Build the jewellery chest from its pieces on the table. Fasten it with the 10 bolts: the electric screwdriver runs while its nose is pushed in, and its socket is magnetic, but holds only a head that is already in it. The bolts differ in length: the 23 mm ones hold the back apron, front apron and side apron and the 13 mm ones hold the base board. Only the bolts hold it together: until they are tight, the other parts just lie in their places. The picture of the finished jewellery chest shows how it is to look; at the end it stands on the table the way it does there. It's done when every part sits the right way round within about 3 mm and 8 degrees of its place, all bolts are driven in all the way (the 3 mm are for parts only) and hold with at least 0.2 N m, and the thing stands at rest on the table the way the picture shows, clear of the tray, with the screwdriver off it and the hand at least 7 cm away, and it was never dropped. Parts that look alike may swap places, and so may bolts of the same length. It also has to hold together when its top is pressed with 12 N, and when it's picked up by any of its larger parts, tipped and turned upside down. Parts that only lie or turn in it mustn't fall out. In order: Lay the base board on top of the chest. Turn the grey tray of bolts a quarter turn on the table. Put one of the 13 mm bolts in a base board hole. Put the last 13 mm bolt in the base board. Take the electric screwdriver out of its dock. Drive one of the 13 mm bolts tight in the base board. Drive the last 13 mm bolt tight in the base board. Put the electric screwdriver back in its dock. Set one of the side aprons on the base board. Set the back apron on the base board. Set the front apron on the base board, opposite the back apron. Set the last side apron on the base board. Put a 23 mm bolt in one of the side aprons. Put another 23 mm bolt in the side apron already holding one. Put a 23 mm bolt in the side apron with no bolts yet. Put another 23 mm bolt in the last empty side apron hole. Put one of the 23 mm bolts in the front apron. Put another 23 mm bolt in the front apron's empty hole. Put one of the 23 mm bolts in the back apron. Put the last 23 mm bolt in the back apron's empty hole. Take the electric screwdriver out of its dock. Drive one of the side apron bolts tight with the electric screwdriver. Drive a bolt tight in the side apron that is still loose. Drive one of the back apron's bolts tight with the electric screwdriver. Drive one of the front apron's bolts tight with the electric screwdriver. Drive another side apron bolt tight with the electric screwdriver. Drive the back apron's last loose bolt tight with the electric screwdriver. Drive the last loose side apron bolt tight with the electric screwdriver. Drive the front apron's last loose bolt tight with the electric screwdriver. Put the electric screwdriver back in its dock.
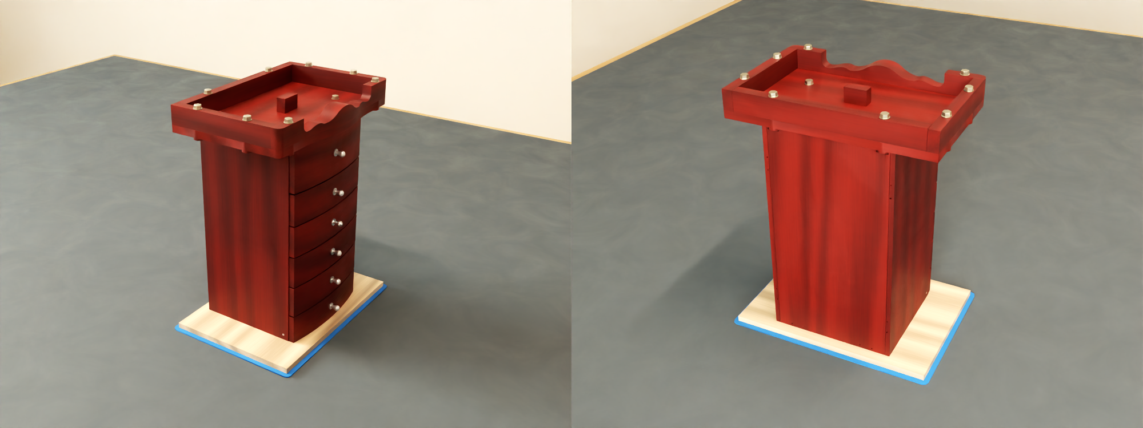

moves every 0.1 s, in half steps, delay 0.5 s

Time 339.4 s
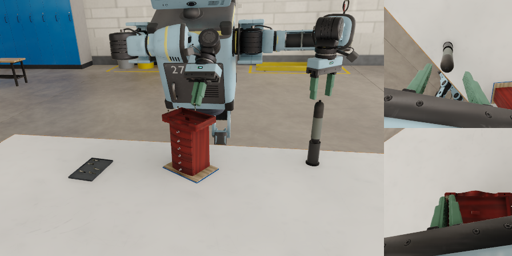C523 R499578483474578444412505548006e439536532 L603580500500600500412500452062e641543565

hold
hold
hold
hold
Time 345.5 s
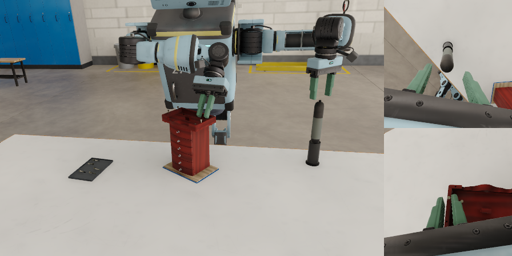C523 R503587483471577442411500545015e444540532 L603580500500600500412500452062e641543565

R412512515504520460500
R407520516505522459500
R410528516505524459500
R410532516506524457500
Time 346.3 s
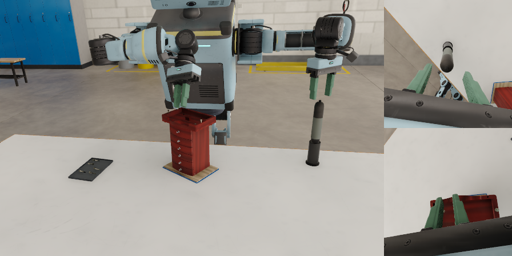C523 R483581488489584447424527559019e415542535 L603580500500600500412500452062e641543565

R419544513514524461500
R416546513514524461500
R416548513516524461500
R419550513519524461504
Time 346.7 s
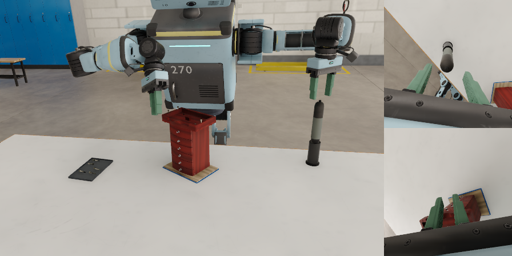C523 R464588491507588452448544573019e390553547 L603580500500600500412500452062e641543565

R420552514519524464500
R420554517521522465500
R423554517522522463500
R424554512524522465500
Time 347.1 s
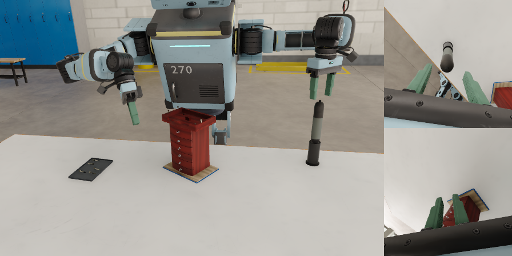C523 R445598495525587458477547585019e373563566 L603580500500600500412500452062e641543565

R424556510525522466500
R425558508526520465500
R437560508524516470503
R454558507519514479500
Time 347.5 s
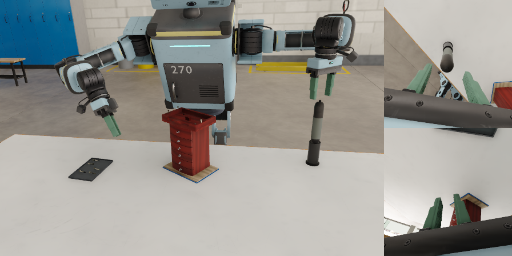C523 R427609498543583465505536593023e364567583 L603580500500600500412500452062e641543565

R475550504512508487500
R492540500505502494496
R500526500
hold
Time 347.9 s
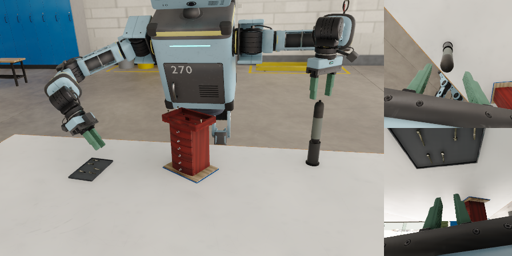C523 R410622500560575472528513595023e363571590 L603580500500600500412500452062e641543565

R500502500
hold
hold
hold
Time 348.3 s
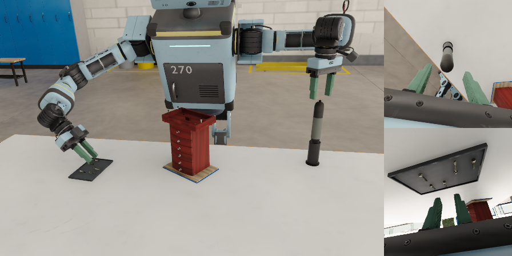C523 R404633501567570475535500594022e365576589 L603580500500600500412500452062e641543565

hold
hold
hold
hold
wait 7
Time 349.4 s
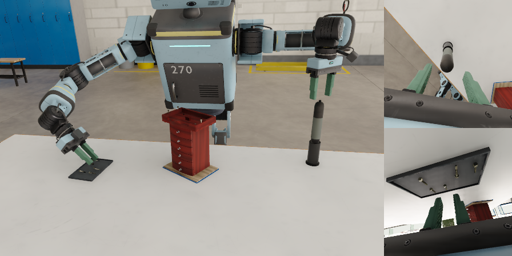C523 R404634501566571476535500594022e365577589 L603580500500600500412500452062e641543565

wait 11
R501504499500500500493
R503518497
R504528496
R506524497
R504514498
R500508500
R499508499500502500503
R500506500
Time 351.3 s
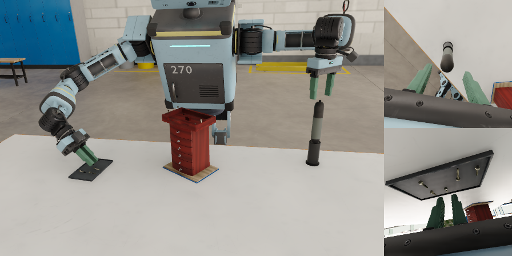C523 R404637501566571476535500594015e366578589 L603580500500600500412500452062e641543565

R500504500500500500495
hold
R500502500
R500502500500500500487
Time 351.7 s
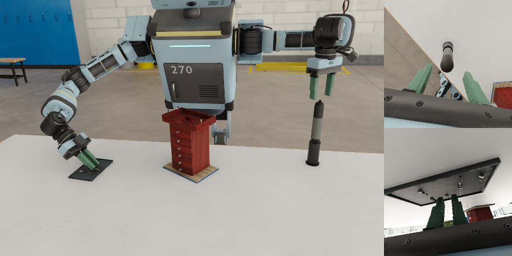C523 R405640500566571475535500594017e367580588 L603580500500600500412500452062e641543565

hold
hold
hold
hold
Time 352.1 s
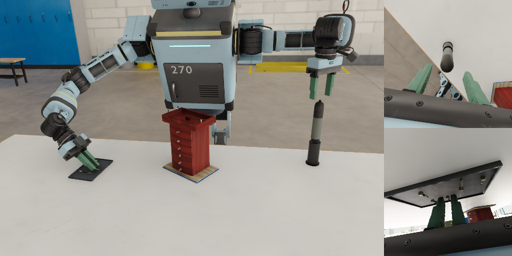C523 R405641500566571475535500594013e367580588 L603580500500600500412500452062e641543565

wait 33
R500498500
R503486500
R506468497
R510454495508504500500
R517446496520512496500
R532436497531520496500
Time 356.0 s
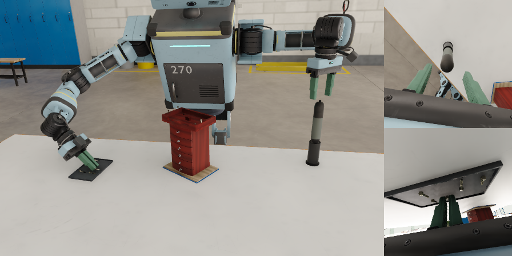C523 R405641500566570475535500594006e367580588 L603580500500600500412500452062e641543565

R545428498539526495500
R555426499544530496500
R564428498545532498500
R568430494545532498500e509466454
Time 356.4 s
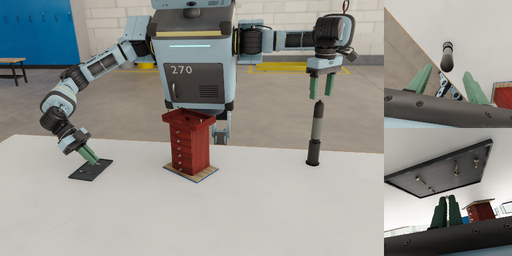C523 R406633500566571477538495592006e366577588 L603580500500600500412500452062e641543565

R570430491545532498500
R574432489545532500500
R579436490544532502500
R579440493544532502500
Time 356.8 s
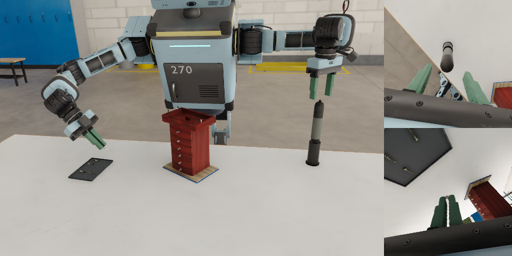C523 R417617499564575485555468577006e365571583 L603580500500600500412500452062e641543565

R578444495545534503500
R578450495544534505500
R582454493543534506500
R586456491543534509500
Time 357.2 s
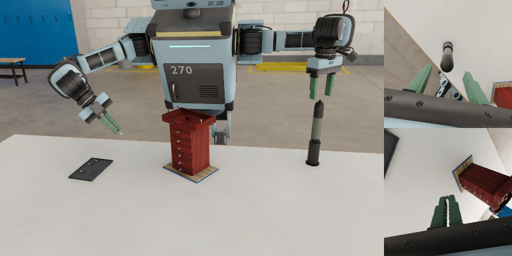C523 R433602497562578496570446546006e369564572 L603580500500600500412500452062e641543565

R589458491542534511500
R590464490542534511500
R590470487542534511500
R594474488540534512500
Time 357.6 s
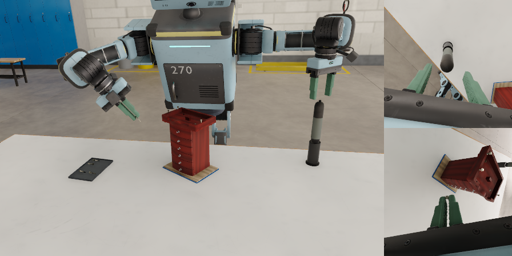C523 R451590496560580508579439507006e377558559 L603580500500600500412500452062e641543565

R596480489540534515500
R594484491539534516500
R593490492539534516500
R592500491539532516500
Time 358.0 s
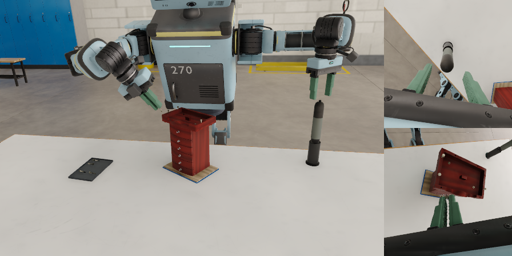C523 R471581494557580519581450468006e391551546 L603580500500600500412500452062e641543565

R585510493536530517500
R568520494526524513500
R545528495516516509500
R520530496509508505500
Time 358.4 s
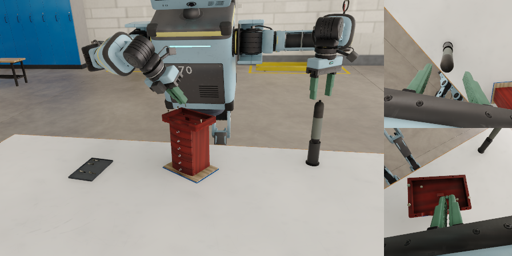C523 R492577491554579529572475436006e411545536 L603580500500600500412500452062e641543565

R504526498
R499514499
hold
R500500500
